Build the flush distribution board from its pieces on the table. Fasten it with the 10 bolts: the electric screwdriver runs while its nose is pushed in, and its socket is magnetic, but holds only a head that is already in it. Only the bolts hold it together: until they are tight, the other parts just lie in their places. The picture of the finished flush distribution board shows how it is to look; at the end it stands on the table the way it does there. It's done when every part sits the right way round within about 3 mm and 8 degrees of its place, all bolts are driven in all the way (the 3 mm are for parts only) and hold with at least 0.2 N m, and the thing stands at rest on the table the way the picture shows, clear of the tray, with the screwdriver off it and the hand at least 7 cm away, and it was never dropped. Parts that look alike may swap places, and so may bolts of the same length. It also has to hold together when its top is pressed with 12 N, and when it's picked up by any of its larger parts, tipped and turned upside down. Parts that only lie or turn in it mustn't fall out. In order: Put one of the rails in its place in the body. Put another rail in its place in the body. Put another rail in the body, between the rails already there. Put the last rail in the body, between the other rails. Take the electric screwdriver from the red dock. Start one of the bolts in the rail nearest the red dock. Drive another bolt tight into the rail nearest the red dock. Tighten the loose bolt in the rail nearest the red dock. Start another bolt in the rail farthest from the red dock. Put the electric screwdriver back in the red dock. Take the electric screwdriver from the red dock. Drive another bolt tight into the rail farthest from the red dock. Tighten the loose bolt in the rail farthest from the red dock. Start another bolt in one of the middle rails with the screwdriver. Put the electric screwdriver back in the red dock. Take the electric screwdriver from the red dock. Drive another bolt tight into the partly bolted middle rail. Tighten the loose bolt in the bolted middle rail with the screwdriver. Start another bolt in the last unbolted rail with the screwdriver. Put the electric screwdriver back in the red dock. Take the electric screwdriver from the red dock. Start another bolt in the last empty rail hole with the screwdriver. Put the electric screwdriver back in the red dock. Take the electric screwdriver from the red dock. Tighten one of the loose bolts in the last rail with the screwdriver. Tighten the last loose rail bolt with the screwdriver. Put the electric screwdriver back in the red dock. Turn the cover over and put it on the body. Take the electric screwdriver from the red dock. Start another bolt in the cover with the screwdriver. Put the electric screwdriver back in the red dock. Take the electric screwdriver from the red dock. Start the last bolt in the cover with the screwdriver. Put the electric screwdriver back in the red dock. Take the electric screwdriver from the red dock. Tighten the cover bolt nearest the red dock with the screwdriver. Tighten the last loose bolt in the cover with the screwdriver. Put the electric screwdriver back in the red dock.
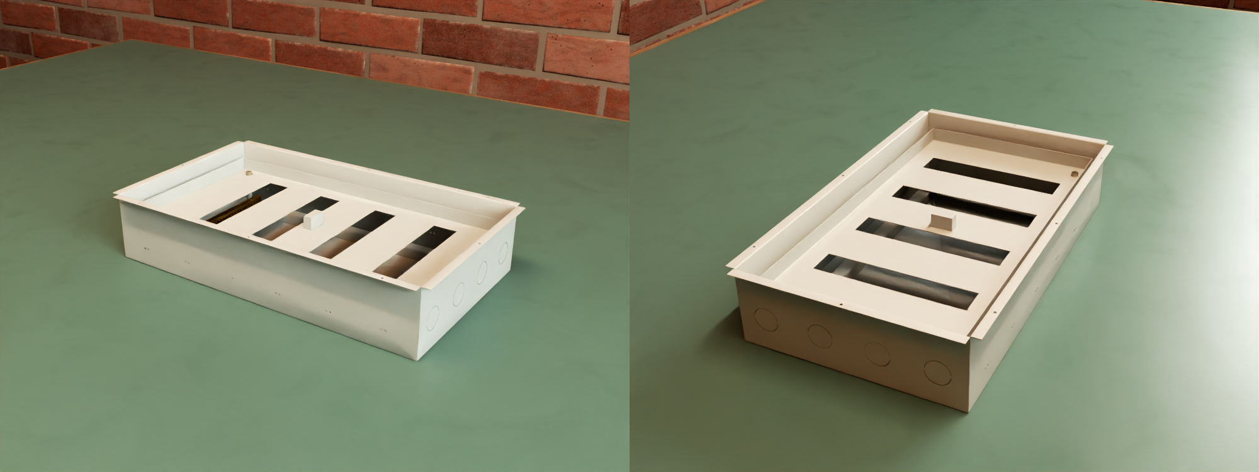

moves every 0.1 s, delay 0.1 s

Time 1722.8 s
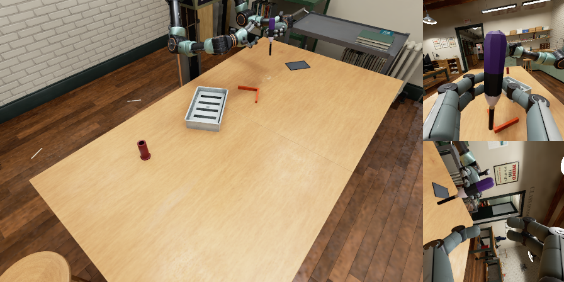C546 R560628564587495548503401485040t500471629i512528631m488528631e451653587 L583643597442495419419517556024t500520646i512479646m488479646e556657696

hold
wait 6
R499503501 L499503501e501504499
R499511501e502512500 L499510501e501511499
R499518501e502520500 L499518501e501519499
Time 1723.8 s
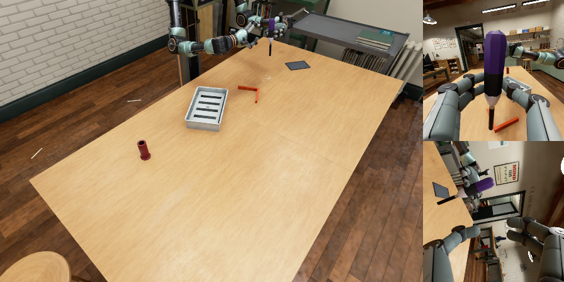C546 R560629564587495548503401485040t500471629i512528631m488528631e451654587 L583644597442495419419517556024t500520646i512479646m488479646e556657696

R500523501e502525500 L500523501e501525499
R500527502e502529500 L500526501e502528499
R499528502e502531499 L500527502e502530499
R499526502e502532498 L499526502t500478491e502532499
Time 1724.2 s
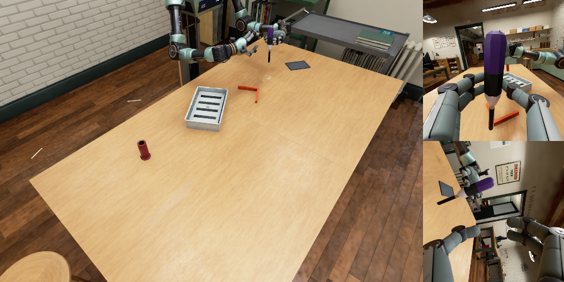C546 R560641564588495548503401485040t500471629i512528631m488528631e451663587 L583656597442495418419517556024t500520646i512479646m488479646e556666697

R499521501e503530497 L499522501e502531498
R499516501e503525496 L499515500e503526497
R499508501e502517496 L500507501e503517498
hold
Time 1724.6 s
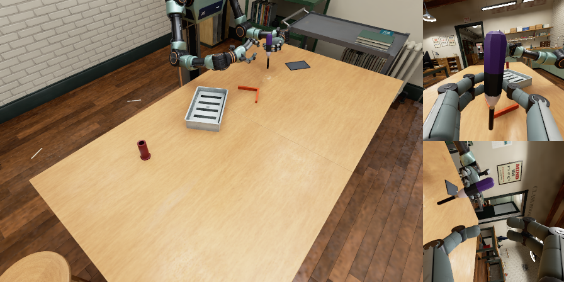C546 R560650564587495548503401485040t500471629i512528631m488528631e451673587 L583665597442495418419517556024t500521646i512479646m488479646e556677697

hold
hold
hold
hold
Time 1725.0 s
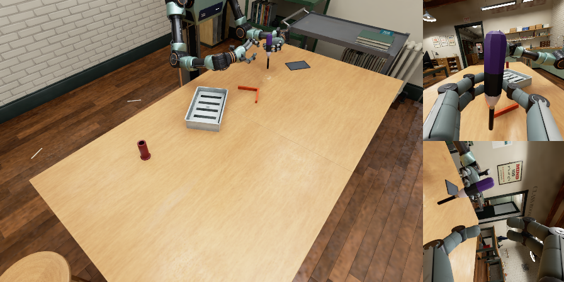C546 R560650564587495548503401485040t500471629i512528631m488528631e451675587 L583665597442495419419517556024t500521646i512479646m488479646e556679697

R500499501
hold
L499498501
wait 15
Li500520493
hold
hold
hold
hold
hold
hold
hold
hold
Li500520492
hold
hold
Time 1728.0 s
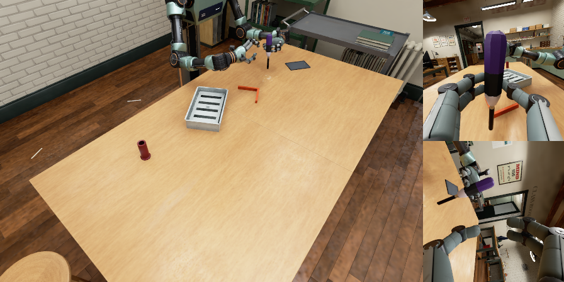C546 R560650564587495548503401485040t500471629i512528631m488528631e452675587 L583665597442495419419517556024t500521646i512479646m488479646e556679696

hold
hold
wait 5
L503499502500499500500
L508500504500497501500
